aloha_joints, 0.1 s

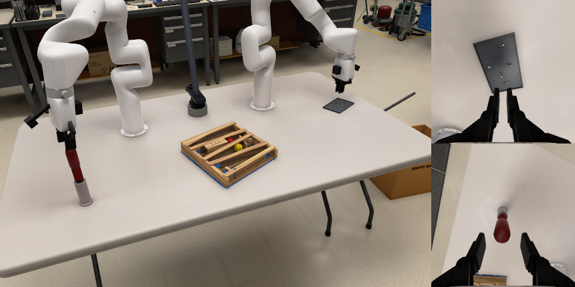R joints -8 0 -19 113 -6 61 45, 501 -567 261, 5 -13 -99, -93 -37 0, 58. L joints -28 -8 -37 146 -7 41 42, 220 673 109, 0 0 -100, 98 20 0, 12. Camera 1566 -414 833, -81 26 -53, 33 94 -4
[-0.493, -0.138, -0.650, 2.541, -0.130, 0.719, 0.736, 0.13, -0.131, 0.002, -0.323, 1.970, -0.109, 1.071, 0.788, 0.65]

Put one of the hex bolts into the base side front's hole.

[-0.477, -0.130, -0.657, 2.550, -0.126, 0.697, 0.619, 0.13, -0.131, 0.002, -0.323, 1.970, -0.110, 1.071, 0.789, 0.65]
